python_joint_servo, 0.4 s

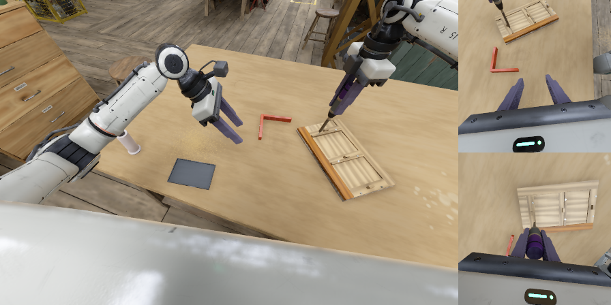R joints 91 31 -86 56 -92 94 106, 605 -280 162, 0 -2 -100, -99 -17 0, 29. L joints 50 28 -44 100 75 -87 148, 479 30 136, 5 -57 -82, -100 -8 0, 60. Torso joints 334. Base. Camera 140 10 530, 54 8 -84, 14 -99 0
right.servo_j([1.583, 0.546, -1.509, 0.986, -1.614, 1.638, 1.842])
right.gripper.move(0.029)
left.servo_j([0.869, 0.487, -0.763, 1.740, 1.317, -1.512, 2.580])
left.gripper.move(0.060)
torso.move(0.334)
base.move(0.000, 0.000, 0.000)

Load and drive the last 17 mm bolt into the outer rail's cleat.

right.servo_j([1.581, 0.562, -1.508, 1.015, -1.614, 1.634, 1.856])
right.gripper.move(0.000)
left.servo_j([0.868, 0.487, -0.763, 1.741, 1.317, -1.511, 2.580])
